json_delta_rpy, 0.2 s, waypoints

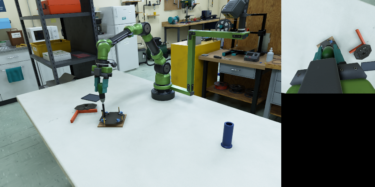R 511 66 219, 24 6 -97, 43 -90 6, 36. Camera 946 965 590, -56 -73 -38, -77 63 -6

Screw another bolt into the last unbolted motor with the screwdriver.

{"arm": {"position": {"x": 1.7, "y": -1.0, "z": -13.0}, "grip": 0.00}}
